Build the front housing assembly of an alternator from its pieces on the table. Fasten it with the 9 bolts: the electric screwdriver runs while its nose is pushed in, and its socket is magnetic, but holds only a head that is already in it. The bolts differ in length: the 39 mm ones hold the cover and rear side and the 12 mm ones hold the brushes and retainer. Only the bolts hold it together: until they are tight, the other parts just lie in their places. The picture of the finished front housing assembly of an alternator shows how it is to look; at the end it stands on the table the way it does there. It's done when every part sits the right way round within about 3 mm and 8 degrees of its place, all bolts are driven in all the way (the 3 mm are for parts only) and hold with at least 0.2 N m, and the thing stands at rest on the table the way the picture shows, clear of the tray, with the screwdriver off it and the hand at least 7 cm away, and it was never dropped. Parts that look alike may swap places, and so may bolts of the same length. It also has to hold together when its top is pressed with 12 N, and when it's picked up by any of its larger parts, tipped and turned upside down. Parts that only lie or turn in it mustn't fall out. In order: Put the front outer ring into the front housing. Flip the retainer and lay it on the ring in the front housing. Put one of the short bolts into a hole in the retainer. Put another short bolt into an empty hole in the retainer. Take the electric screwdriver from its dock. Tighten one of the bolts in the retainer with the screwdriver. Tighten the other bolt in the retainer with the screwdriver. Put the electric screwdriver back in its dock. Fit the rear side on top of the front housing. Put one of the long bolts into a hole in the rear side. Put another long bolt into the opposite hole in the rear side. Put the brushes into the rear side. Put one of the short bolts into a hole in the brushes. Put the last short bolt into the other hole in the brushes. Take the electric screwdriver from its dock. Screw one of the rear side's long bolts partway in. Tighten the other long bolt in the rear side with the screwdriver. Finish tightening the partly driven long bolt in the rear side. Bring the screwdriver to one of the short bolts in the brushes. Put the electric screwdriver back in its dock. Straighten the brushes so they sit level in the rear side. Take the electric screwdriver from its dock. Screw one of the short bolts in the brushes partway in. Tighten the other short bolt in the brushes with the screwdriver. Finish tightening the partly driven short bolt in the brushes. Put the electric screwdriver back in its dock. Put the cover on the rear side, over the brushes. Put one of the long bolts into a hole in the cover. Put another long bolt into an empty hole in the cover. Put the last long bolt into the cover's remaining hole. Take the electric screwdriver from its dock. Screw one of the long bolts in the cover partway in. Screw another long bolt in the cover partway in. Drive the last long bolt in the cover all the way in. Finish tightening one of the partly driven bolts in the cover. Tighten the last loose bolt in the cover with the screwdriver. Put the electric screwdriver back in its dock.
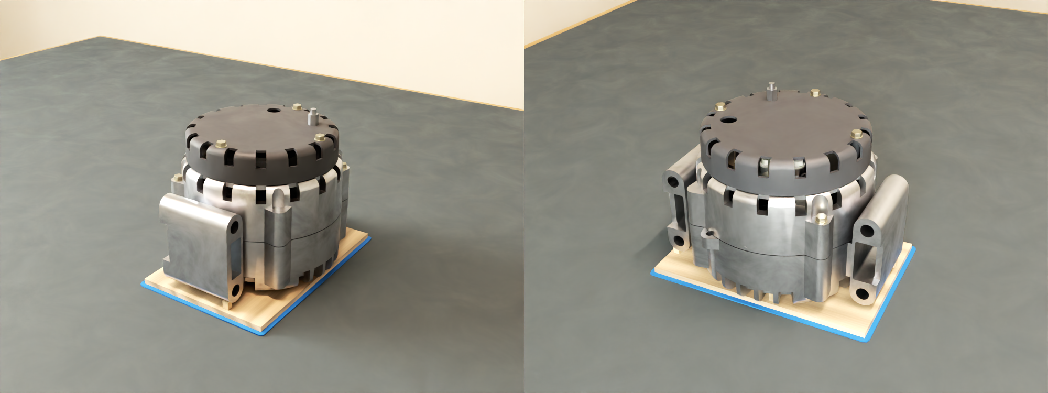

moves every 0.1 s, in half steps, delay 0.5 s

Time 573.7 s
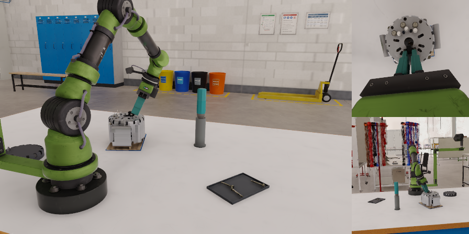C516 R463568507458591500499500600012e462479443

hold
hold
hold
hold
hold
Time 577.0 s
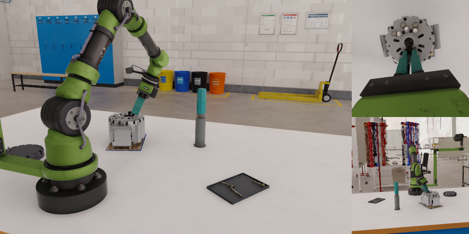C516 R462568507458591500499500600018e462479443

R498482500500498498500
R496484501501496494500
R492486500500492490500
R488486499499488485500
R486484499502486484500
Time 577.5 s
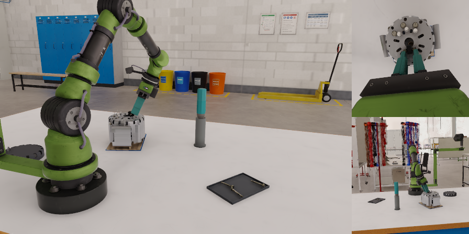C516 R462567507458591500499500600026e462479443

R486484499502484484500
R488486499501486486500
R492490500501490488500
R494494501501494494500
hold
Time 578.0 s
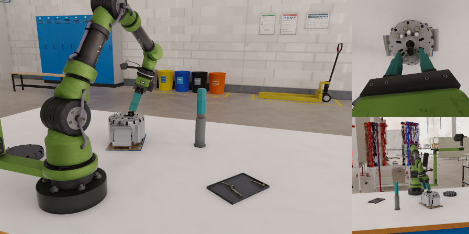C516 R460563507466594497492500600045e458477442

R500500500
hold
hold
hold
hold
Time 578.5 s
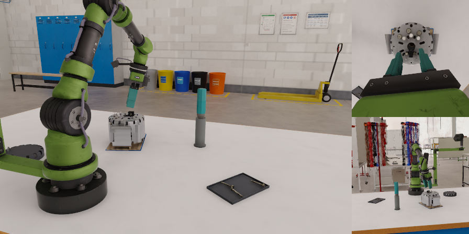C516 R458560507476597496483500598045e454475440

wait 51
R511496498501498496510
R528490494502498492500
R550480489503498488500
R569472485502498484500
R582468482502496482500
R587466479504496481500
R589464479505496479500
R589462479505496479500
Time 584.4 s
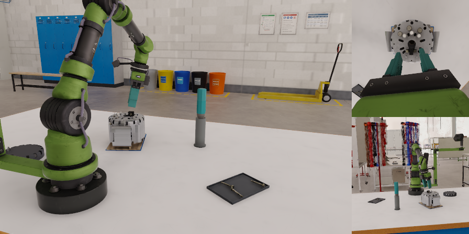C516 R461559506479598496482500598054e453474439

R591462480503496478500
R591460480505496479500
R586462481504496481500
R582468484504496481500
R569476487504496484500
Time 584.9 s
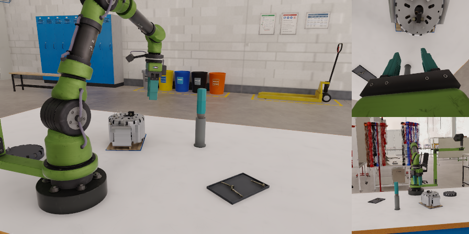C516 R482550502496600500478500598055e454472434

R550480489503498488500
R532488493502498492500
hold
R502500500
hold
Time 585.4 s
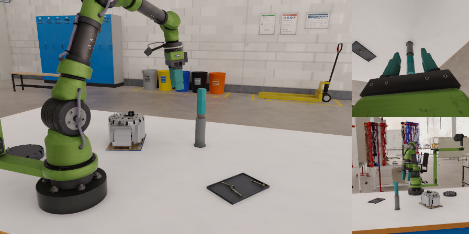C516 R506540496515599504475500597055e455471430

hold
hold
hold
hold
hold
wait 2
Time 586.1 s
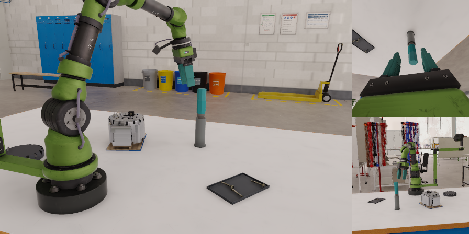C516 R514537495520598506473500596055e456471430

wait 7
R516508504
R533520510
R546534513
R552542514e544524524
R544550512
R531554509
R519554506
R512548503
R508538502
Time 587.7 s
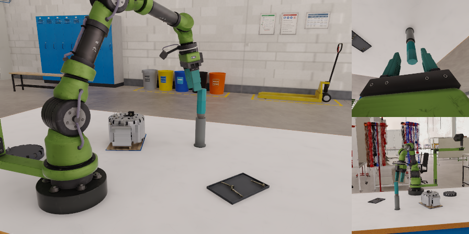C516 R521542497520598505473500596055e460474433

R506528501
R502516500
hold
R500500502
R500500502500500500460
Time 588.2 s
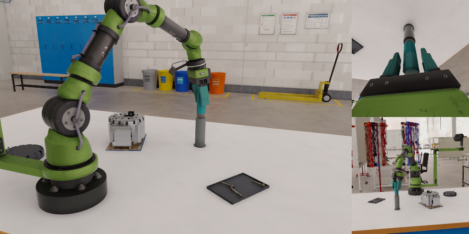C516 R528556499520598506473500596055e468479438

R500500500500500500460
R500500500500500500460
R500500500500500500460
R500500500500500500490
R500500500500500500490
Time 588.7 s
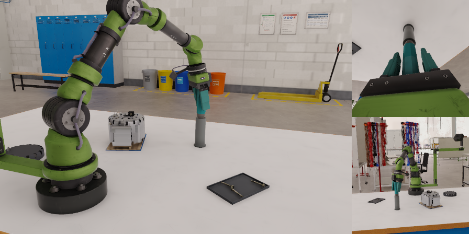C516 R528559499520598506473500596055e469480439

R500500500500500500490
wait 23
R500490500
R500468500
R500446500
R500432498
R500426498
R500422500
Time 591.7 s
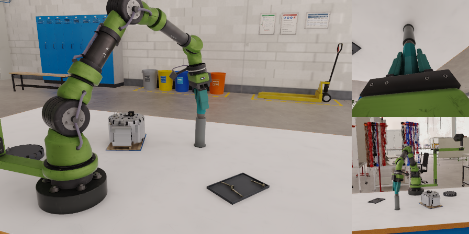C516 R528559499520598506473500596036e469480439

R500424502
R498428502
R483440494
R455458483
R428474475500498500500
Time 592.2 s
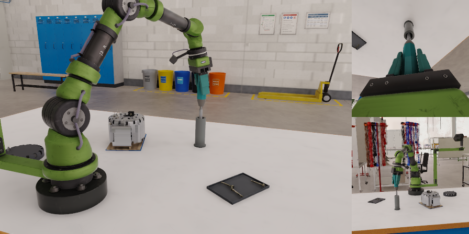C516 R528543499520598506473500596036e466478437

R413482470500496500500
R405488468
R401494467500498500500
R399496467
R401498465498496502500
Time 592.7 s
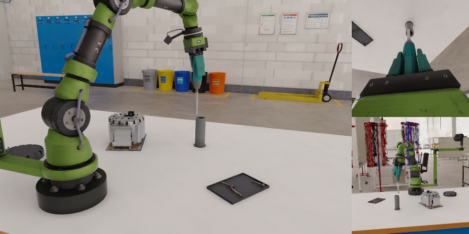C516 R522528497520598506473500596036e462475435

R403498466
R405496466500498502500
R405494468500498502500
R404494470500496502500
R406496472500496500500
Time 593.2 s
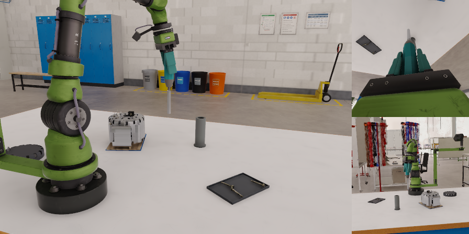C516 R495526488521598507470500595036e445467419

R412498474
R423498476498498502500
R441498480
R462498485e482506481
R483498494
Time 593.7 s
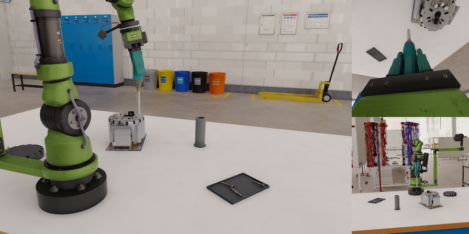C516 R470525479520598507467500594036e432466403

R496498499500500500500
hold
hold
hold
hold
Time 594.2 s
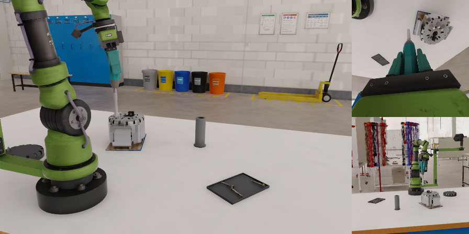C516 R454525473520598507466501594036e426467394

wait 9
R502498502
R504498519
R507500543
R508502563
R511502576
R515502579
R515502577
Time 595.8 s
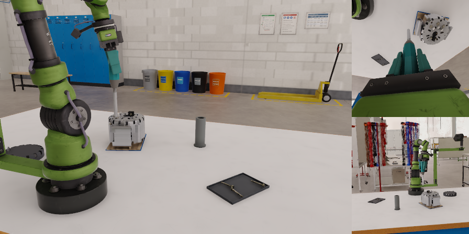C516 R454525474520598507466500594036e426467394

R510502562
R507504543
R503504523
hold
hold
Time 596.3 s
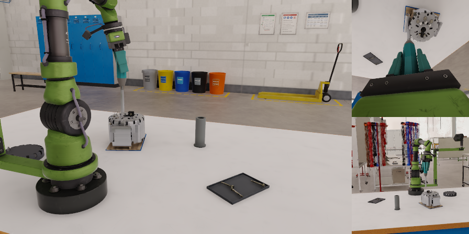C516 R457525493520598506466501594036e435465410

hold
hold
hold
hold
hold
hold
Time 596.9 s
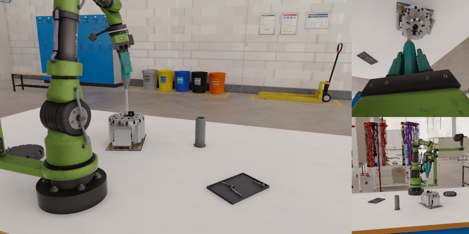C516 R458527501520598507466500594036e440466419

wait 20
R508498510
R516500520
R516502520
R509506514
R505508507
R502508502
R500508500
R500506500
hold
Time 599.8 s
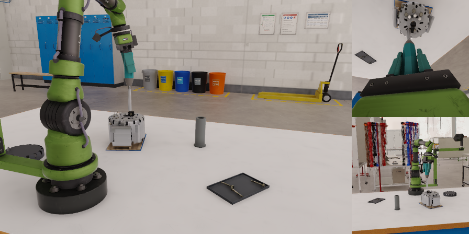C516 R461527504520598507466501594036e442467423

hold
hold
hold
hold
R498500500
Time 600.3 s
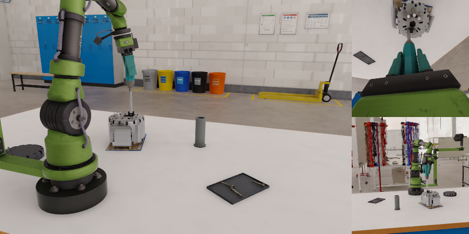C516 R461529505520598507466500594036e443467424

hold
R498500500
R500502500
R500502498
R500502498
R500502500
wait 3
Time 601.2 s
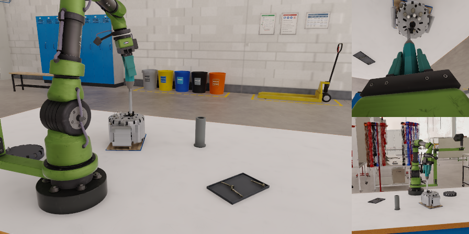C516 R461530505520598507466500594036e443467424

hold
hold
hold
hold
hold
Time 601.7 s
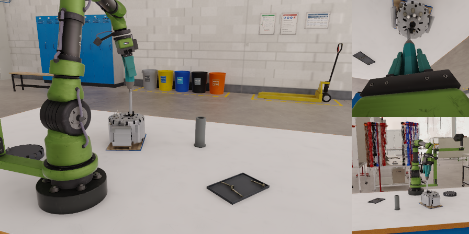C516 R461530505520598507466500594036e443467423

hold
hold
hold
hold
hold
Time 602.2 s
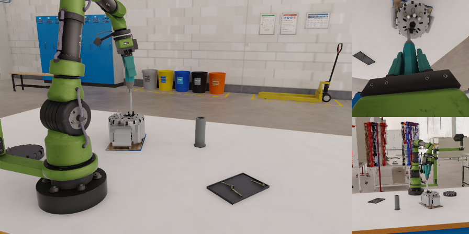C516 R461530505520598507466500594036e443467423

hold
hold
hold
hold
hold
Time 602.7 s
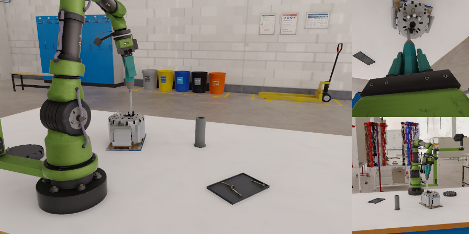C516 R461530505520598507466500594036e443467423

hold
hold
hold
hold
hold
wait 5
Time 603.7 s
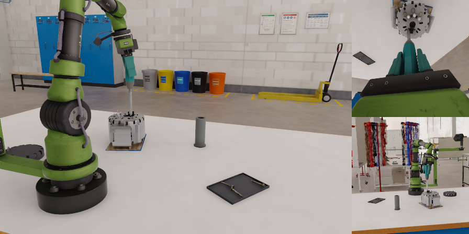C516 R461530505520598507466500594036e443467423

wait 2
R500502502
R502500502
R502500502
R500500502
R500500502
R500498502
hold
R500498502
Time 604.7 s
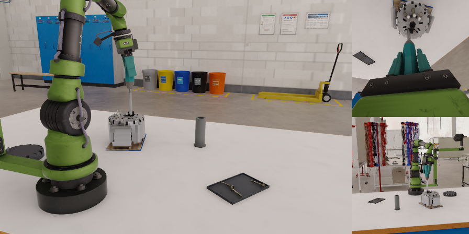C516 R461530505520598507466501594036e443467424

hold
hold
hold
hold
hold
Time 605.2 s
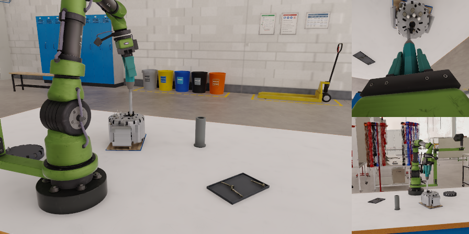C516 R461531505520598506466501594036e443468424

R500500500
hold
hold
hold
hold
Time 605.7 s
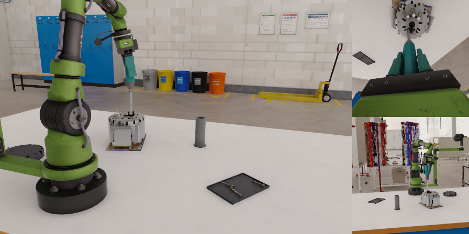C516 R461530505520598507466501594036e443468424

hold
hold
hold
hold
hold
